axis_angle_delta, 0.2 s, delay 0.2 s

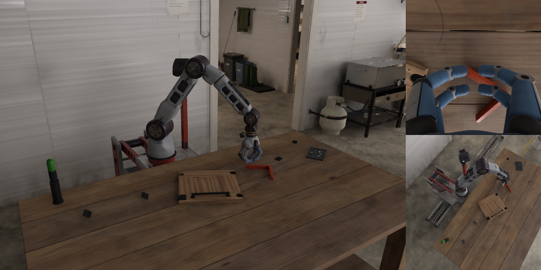R 709 350 40, 0 0 -100, -4 100 0, 15, tips 18 -16 131, 18 15 130, -18 15 130, -18 -15 130. Base. Camera 2031 -683 881, -81 45 -38, 49 87 0

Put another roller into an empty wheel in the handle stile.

position: 0.1 3.0 0.2; rotation: -0.03 0.05 1.00 38.1; gripper: 1.6; thumb: 0.0 0.0 0.0; index: 0.0 0.1 0.0; middle: 0.0 0.1 0.0; ring: 0.0 -0.1 0.0
base: 0.0 0.0 0.0
